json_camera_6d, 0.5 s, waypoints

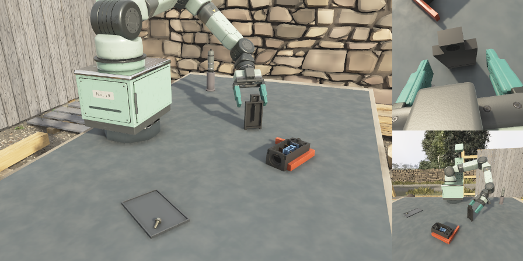R 198 -101 1194, 10 91 -40, -99 6 -11, 82. Camera 476, -1 -92 -40
{"arm": {"position": [0.198, -0.101, 1.194], "rotation": [0.075, -0.412, -0.908, -0.992, 0.061, -0.109], "gripper": 0.082}}

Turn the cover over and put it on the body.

{"arm": {"position": [0.199, -0.080, 1.189], "rotation": [0.076, -0.412, -0.908, -0.992, 0.059, -0.110], "gripper": 0.082}}
